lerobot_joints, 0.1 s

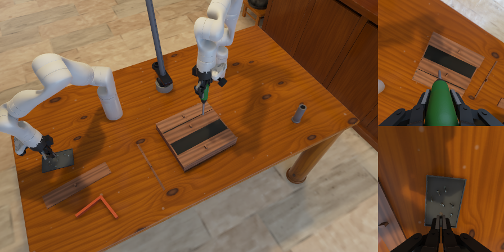R joints -31 43 55 112 -42 57 15, 224 -672 840, -1 13 -99, -100 6 2, 2. L joints 24 18 -24 86 7 76 -79, 380 42 1074, 2 -2 -100, 50 -86 3, 38. Camera 1078 -391 1966, -51 27 -82, 45 89 1
{"right_j1.pos": -30.5, "right_j2.pos": 43.2, "right_j3.pos": 54.8, "right_j4.pos": 111.5, "right_j5.pos": -42.5, "right_j6.pos": 57.5, "right_j7.pos": 14.5, "right_grip.pos": 2, "left_j1.pos": 24.5, "left_j2.pos": 17.7, "left_j3.pos": -23.7, "left_j4.pos": 85.9, "left_j5.pos": 7.2, "left_j6.pos": 76.4, "left_j7.pos": -78.7, "left_grip.pos": 45}

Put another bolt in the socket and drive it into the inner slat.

{"right_j1.pos": -27.9, "right_j2.pos": 43.9, "right_j3.pos": 50.4, "right_j4.pos": 106.3, "right_j5.pos": -37.1, "right_j6.pos": 62.8, "right_j7.pos": 18.8, "right_grip.pos": 0, "left_j1.pos": 24.4, "left_j2.pos": 17.6, "left_j3.pos": -23.7, "left_j4.pos": 85.8, "left_j5.pos": 7.2, "left_j6.pos": 76.5, "left_j7.pos": -78.7, "left_grip.pos": 0}
